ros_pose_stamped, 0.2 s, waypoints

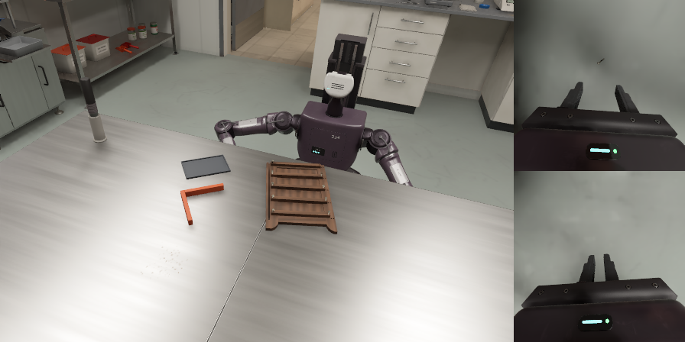R 370 -334 232, 0 -1 -100, -50 -87 1, 16. L 473 232 87, 0 0 -100, -97 -26 0, 60. Base. Camera 1591 126 1490, -76 -24 -60, -33 94 4
right_pose: {position: {x: 0.3697, y: -0.3341, z: 0.2319}, orientation: {x: 0.967, y: -0.256, z: 0.000, w: 0.004}}
right_gripper: {position: 0.0161}
left_pose: {position: {x: 0.4733, y: 0.2324, z: 0.0866}, orientation: {x: -0.794, y: 0.608, z: 0.002, w: 0.001}}
left_gripper: {position: 0.0604}
base: {forward: 0.0000, left: 0.0000, turn_left: 0.000}

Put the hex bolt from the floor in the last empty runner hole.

right_pose: {position: {x: 0.3692, y: -0.3336, z: 0.2323}, orientation: {x: 0.966, y: -0.257, z: 0.000, w: 0.002}}
left_pose: {position: {x: 0.4741, y: 0.2302, z: 0.0819}, orientation: {x: -0.859, y: 0.512, z: 0.001, w: -0.005}}
left_gripper: {position: 0.0204}
base: {forward: 0.0003, left: -0.0002, turn_left: 0.000}
